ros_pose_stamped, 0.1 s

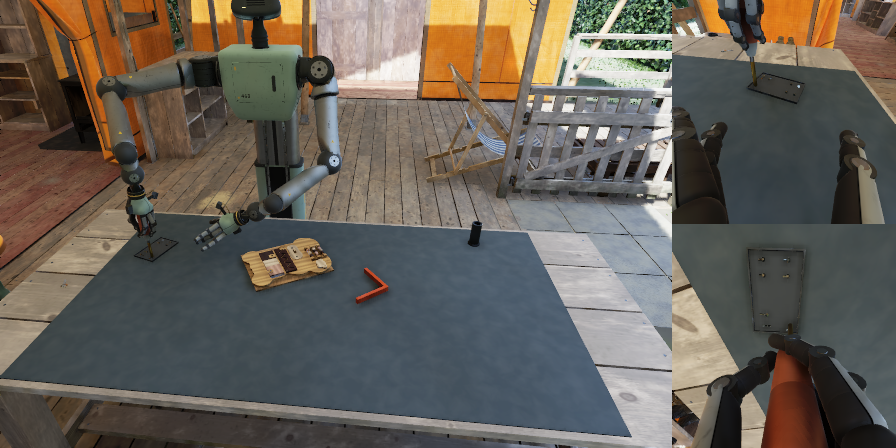R 492 -405 126, 2 -6 -100, 22 97 -5, 26, tips 0 -15 144, 23 -7 144, 0 29 148, -23 -2 145. L 413 -194 86, 0 -91 -42, -100 0 0, 126, tips 0 76 145, 23 -102 130, 0 -74 147, -23 -102 129. Base. Camera 1807 441 987, -85 -7 -52, -8 100 0
right_pose: {position: {x: 0.4919, y: -0.4046, z: 0.1261}, orientation: {x: 0.111, y: 0.993, z: -0.026, w: 0.015}}
right_gripper: {position: 0.0257}
right_thumb: {thumb_x: 0.0000, thumb_y: -0.0148, thumb_z: 0.1437}
right_index: {index_x: 0.0230, index_y: -0.0074, index_z: 0.1436}
right_middle: {middle_x: 0.0000, middle_y: 0.0286, middle_z: 0.1477}
right_ring: {ring_x: -0.0230, ring_y: -0.0018, ring_z: 0.1454}
left_pose: {position: {x: 0.4131, y: -0.1937, z: 0.0862}, orientation: {x: 0.595, y: -0.598, z: 0.381, w: 0.380}}
left_gripper: {position: 0.1261}
left_thumb: {thumb_x: 0.0000, thumb_y: 0.0761, thumb_z: 0.1454}
left_index: {index_x: 0.0230, index_y: -0.1019, index_z: 0.1299}
left_middle: {middle_x: 0.0000, middle_y: -0.0738, middle_z: 0.1468}
left_ring: {ring_x: -0.0230, ring_y: -0.1025, ring_z: 0.1290}
base: {forward: 0.0000, left: 0.0000, turn_left: 0.000}

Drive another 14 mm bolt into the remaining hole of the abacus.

right_pose: {position: {x: 0.4940, y: -0.4022, z: 0.1259}, orientation: {x: -0.048, y: 0.998, z: -0.023, w: 0.018}}
right_gripper: {position: 0.0112}
right_thumb: {thumb_x: 0.0000, thumb_y: 0.0092, thumb_z: 0.1307}
right_index: {index_x: 0.0230, index_y: -0.0101, index_z: 0.1428}
right_middle: {middle_x: 0.0000, middle_y: -0.0026, middle_z: 0.1350}
right_ring: {ring_x: -0.0230, ring_y: -0.0036, ring_z: 0.1445}
left_pose: {position: {x: 0.4130, y: -0.1937, z: 0.0862}, orientation: {x: 0.595, y: -0.598, z: 0.381, w: 0.380}}
left_index: {index_x: 0.0230, index_y: -0.1033, index_z: 0.1283}
base: {forward: 0.0000, left: 0.0002, turn_left: 0.000}
